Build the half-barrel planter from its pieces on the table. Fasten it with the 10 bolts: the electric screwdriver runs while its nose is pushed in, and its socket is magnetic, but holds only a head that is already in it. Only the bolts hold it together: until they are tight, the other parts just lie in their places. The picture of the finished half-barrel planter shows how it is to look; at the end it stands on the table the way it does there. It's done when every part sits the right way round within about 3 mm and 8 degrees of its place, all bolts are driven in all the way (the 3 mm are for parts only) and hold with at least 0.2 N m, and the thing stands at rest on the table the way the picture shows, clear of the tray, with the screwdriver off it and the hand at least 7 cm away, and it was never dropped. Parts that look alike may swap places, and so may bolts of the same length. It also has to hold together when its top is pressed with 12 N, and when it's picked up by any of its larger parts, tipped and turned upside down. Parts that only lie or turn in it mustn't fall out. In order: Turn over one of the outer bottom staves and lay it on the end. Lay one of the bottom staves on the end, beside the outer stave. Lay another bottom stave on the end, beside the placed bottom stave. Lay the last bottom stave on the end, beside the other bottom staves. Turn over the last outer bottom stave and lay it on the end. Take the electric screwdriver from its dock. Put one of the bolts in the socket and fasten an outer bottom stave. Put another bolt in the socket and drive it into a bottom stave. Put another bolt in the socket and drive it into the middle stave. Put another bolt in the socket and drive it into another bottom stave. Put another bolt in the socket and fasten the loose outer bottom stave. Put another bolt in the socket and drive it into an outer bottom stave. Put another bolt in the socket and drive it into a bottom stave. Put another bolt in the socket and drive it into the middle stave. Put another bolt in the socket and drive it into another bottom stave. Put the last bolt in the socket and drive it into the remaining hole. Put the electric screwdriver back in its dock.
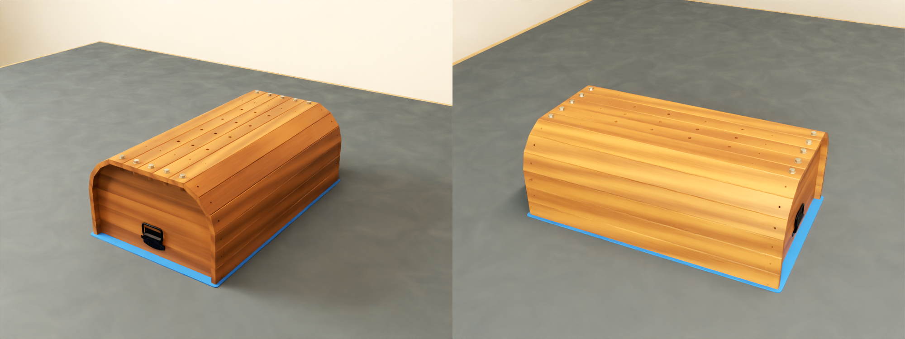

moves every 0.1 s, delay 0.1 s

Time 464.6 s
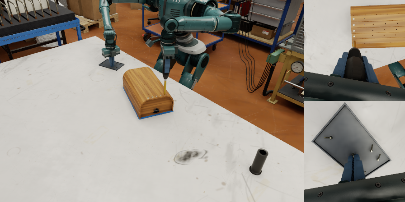C536 R435702622501600499584500555002e422609687 L518639503500600499490501599031e589592528

hold
hold
hold
R499499499
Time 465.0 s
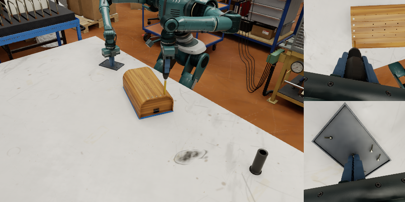C536 R435702622501600499584500555002e422609687 L518639503500600499490501599031e589592528

R499497499
R499495499 L501504499
R500495500
R500496500
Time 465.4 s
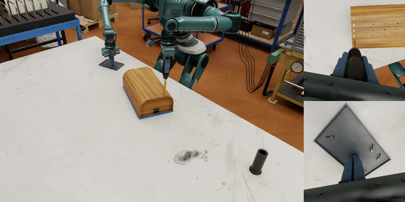C536 R434700622501600499584500555002e422608687 L518639503500600499490500599031e589592528

L501504500
R500499500
hold
L501505499
